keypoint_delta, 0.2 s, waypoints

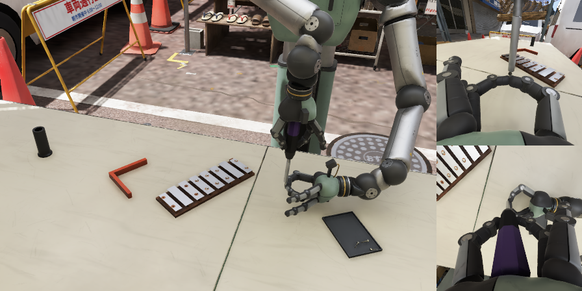R 197 588 892, 0 100 7, 98 -2 19, 22, tips 0 -22 144, 23 87 142, 0 18 145, -23 78 145. L 193 732 892, -100 -1 -1, -1 -1 100, 0, tips 0 7 129, 23 -85 142, 0 -5 130, -23 -86 141. Base. Camera 808, 0 56 83, 100 -1 0

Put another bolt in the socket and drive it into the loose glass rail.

R500499500515500503485500497t500522491i500502498m500465479 L500500500t500498498i500500500m500504497r500500500 B500500500
